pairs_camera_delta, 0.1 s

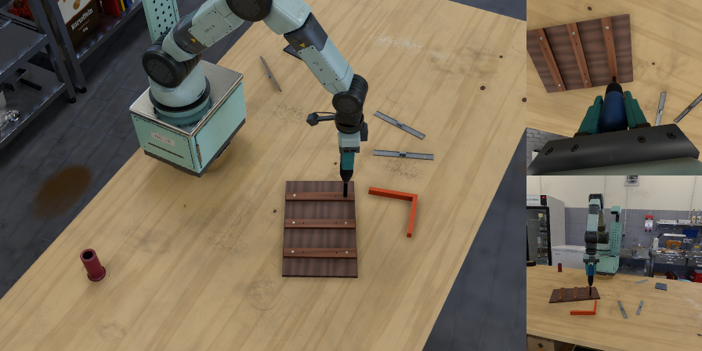R 214 -43 1701, 6 64 77, 1 -77 64, 36. Camera 1465, -6 -64 -77

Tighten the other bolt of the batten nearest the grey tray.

position x=-1 y=+2 z=+2 rotation rx=-0.3 ry=+0.5 rz=-0.3 grip=-10
